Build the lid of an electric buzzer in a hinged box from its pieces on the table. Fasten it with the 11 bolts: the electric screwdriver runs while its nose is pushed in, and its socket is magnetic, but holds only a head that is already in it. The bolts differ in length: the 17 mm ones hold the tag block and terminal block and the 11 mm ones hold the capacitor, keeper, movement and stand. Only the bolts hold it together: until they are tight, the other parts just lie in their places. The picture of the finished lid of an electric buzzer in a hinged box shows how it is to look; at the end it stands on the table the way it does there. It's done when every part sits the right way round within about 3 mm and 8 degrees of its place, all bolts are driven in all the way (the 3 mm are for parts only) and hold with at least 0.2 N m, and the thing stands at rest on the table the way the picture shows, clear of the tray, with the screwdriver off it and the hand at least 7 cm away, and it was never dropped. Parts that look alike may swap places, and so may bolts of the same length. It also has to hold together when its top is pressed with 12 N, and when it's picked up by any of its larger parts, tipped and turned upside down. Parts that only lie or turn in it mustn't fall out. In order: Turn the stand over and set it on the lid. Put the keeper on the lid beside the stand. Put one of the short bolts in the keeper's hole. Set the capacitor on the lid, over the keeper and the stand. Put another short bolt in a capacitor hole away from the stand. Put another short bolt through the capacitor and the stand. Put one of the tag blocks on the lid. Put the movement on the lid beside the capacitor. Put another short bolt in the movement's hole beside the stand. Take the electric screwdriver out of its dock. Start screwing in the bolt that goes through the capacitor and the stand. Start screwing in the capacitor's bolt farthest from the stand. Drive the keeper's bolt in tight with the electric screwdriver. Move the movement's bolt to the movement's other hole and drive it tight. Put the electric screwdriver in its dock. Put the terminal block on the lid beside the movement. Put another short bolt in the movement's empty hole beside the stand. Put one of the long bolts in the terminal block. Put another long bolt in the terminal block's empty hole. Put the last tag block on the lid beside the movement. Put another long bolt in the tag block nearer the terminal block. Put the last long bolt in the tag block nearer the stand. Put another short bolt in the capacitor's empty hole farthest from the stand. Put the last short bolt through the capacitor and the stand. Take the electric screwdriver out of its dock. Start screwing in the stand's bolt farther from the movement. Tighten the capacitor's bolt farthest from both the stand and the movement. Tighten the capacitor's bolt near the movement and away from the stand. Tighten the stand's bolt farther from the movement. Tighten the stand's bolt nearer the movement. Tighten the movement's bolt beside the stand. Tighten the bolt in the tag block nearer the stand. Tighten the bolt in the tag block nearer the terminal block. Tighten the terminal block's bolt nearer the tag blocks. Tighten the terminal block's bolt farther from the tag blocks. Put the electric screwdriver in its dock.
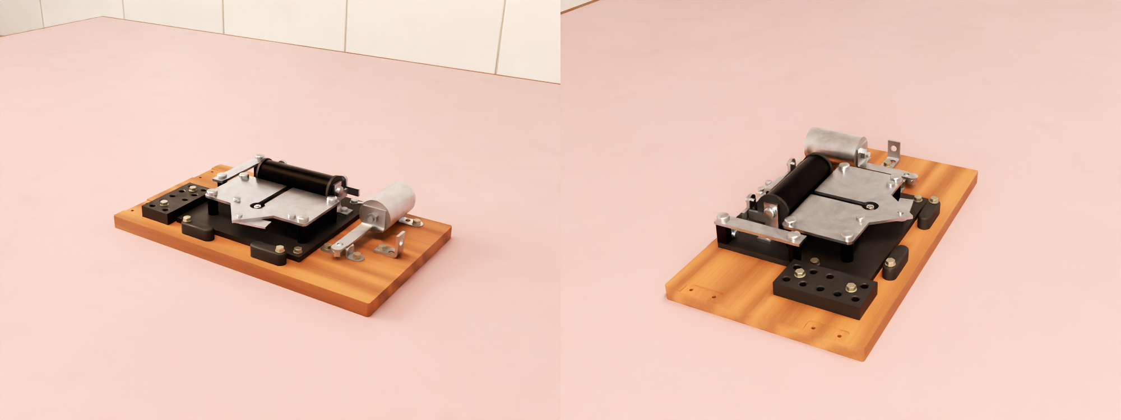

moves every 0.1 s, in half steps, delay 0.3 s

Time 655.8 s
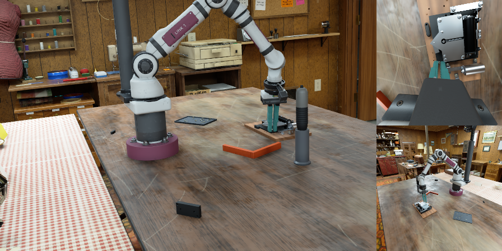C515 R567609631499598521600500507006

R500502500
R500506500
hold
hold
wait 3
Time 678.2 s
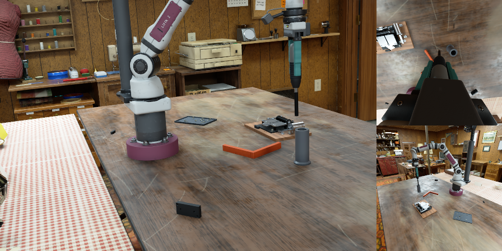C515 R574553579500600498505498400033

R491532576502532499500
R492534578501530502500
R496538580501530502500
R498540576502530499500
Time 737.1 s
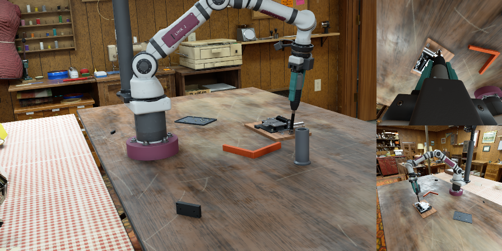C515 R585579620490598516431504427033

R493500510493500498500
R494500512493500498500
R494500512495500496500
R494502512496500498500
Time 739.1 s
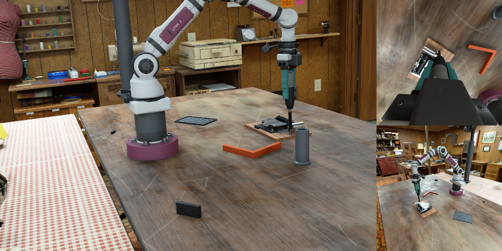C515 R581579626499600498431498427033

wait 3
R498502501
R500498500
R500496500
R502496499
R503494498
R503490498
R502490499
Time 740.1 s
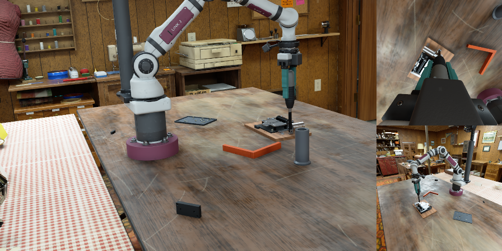C515 R581579625499600499431499427033

hold
hold
hold
hold
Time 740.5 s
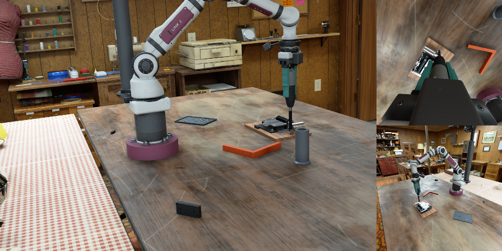C515 R582577625499600500431499427033

hold
hold
R498500501
R498502504
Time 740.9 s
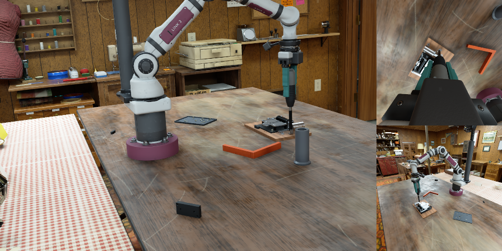C515 R582577625499600500431499427033

hold
R500500503
R498500501
R500502500
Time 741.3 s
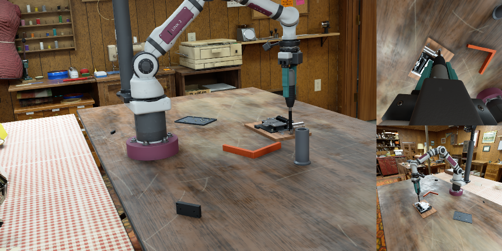C515 R581578625499600500431499427033

R500500500
R498500501
hold
hold
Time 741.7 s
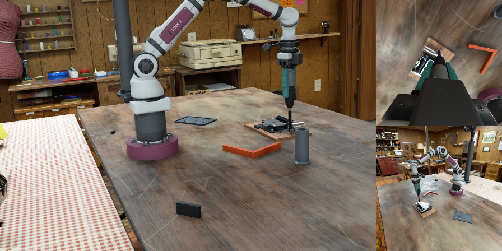C515 R581578626499600500431499427033

hold
R500502500
R500504500
R498506501
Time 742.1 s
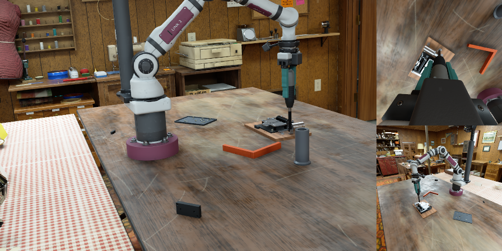C515 R581578626499600500431499427033

R498508501
hold
hold
R498506501
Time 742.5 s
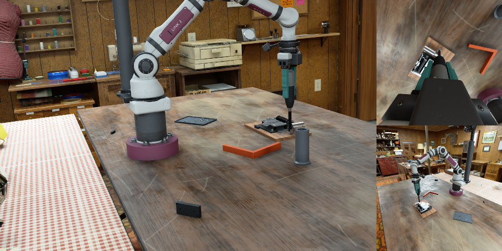C515 R581578626499600500431499427033

hold
hold
hold
hold
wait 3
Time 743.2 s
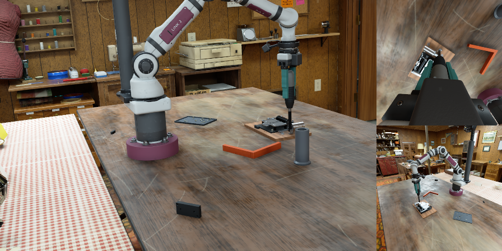C515 R581579626499600500431499427033

hold
hold
R500508503
hold
R497508502
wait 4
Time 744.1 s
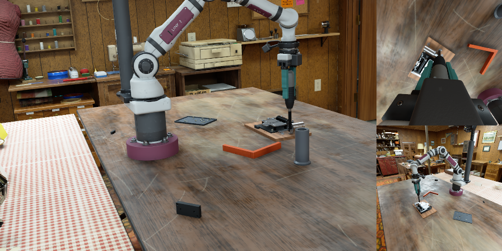C515 R581579626499600500431499427033

hold
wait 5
R498508501
hold
hold
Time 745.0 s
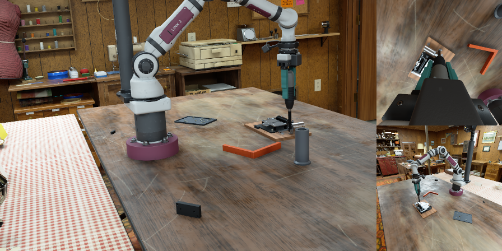C515 R581579626499600500431499427033

hold
hold
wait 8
R499506498
R499504498
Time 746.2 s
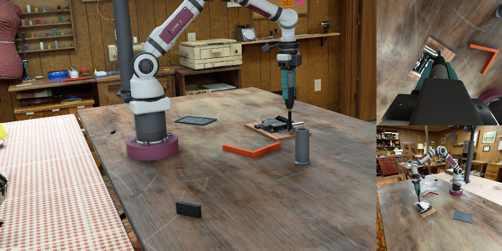C515 R581579626500600500431500427033

R499502498
R499500498
R499498498
R500496500
R498494501
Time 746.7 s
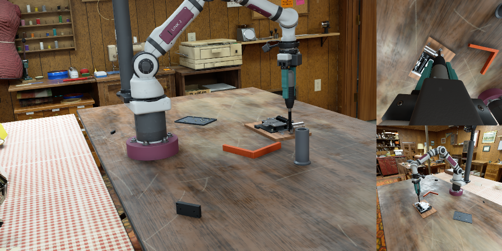C515 R581579626499600501431500427033

R498490501
R500488500
R502490499
R502492499
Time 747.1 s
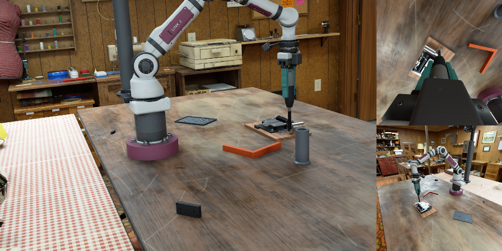C515 R581578626499600500431499427033

hold
hold
hold
hold
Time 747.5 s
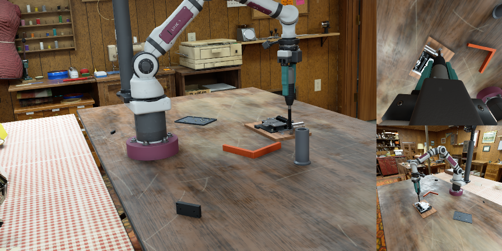C515 R581576626499600500431499427033

hold
hold
hold
hold
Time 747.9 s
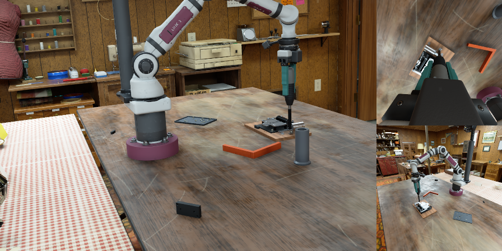C515 R581576626499600500431499427033

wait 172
R499496498
R492494496
R481494494
R466498488
R459500485
R467502489
R481502494
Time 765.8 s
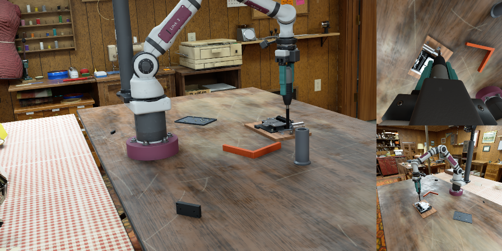C515 R578576625499600500431500427033

hold
hold
hold
hold
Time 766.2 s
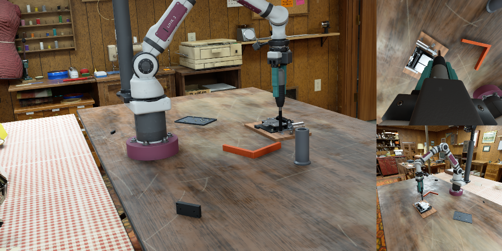C515 R573576623499600500431499427033

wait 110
R503498500
R507496502500500503500
R516494508498500507500
R525496511494500509500
R535500514491500512500
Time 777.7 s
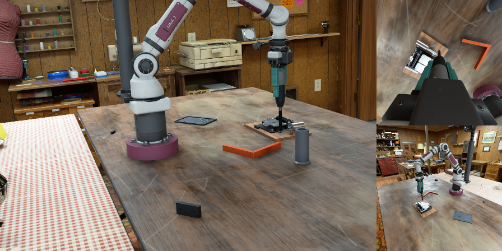C515 R573576623498600500431499427033

R541502519491500514500
R541506519492500513500
R540508518494500512500
R535506514494498509500
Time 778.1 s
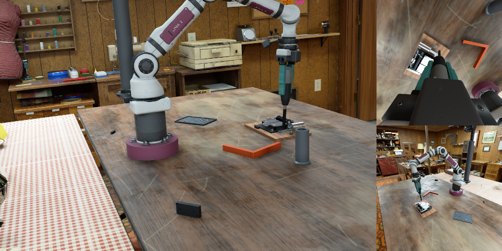C515 R578576625491600496432491428033

R528506511496500508500
R519504509498500507500
R512504506498500504500
R508502504497500502500
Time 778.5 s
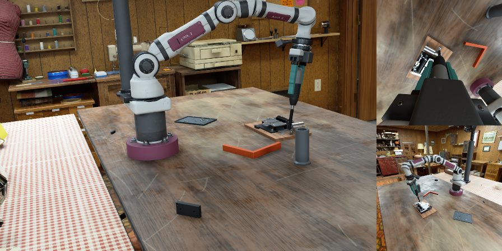C515 R587577629480597490434479428033

R504502502
hold
hold
R501498502
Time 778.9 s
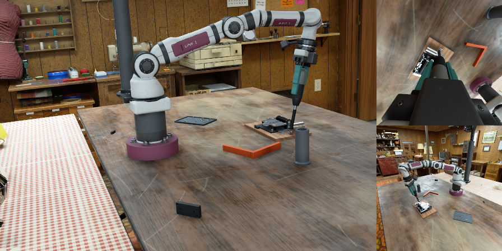C515 R589578631477597488434475429033

hold
hold
hold
hold
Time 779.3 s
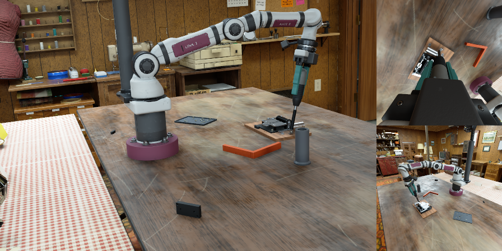C515 R590579631477597488434475429033

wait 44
R499500498
R498502497
R498502497
R497502500
R497500500
R497500500
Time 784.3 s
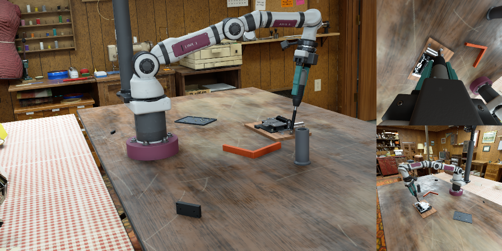C515 R589579630477597488434475429033

R499502498
hold
R499504498
hold
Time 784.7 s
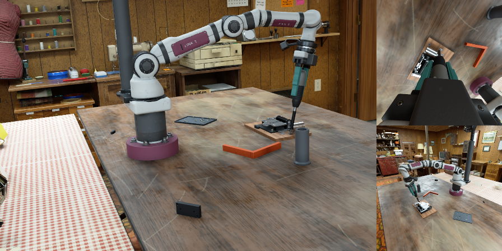C515 R589580630477597488434476429033

hold
hold
hold
hold
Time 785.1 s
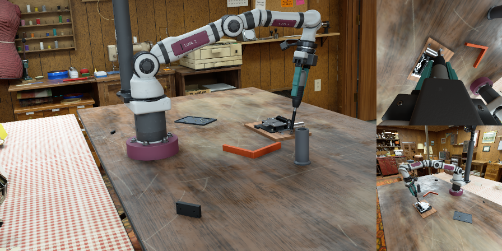C515 R589580630477597488434476429033

hold
hold
hold
hold
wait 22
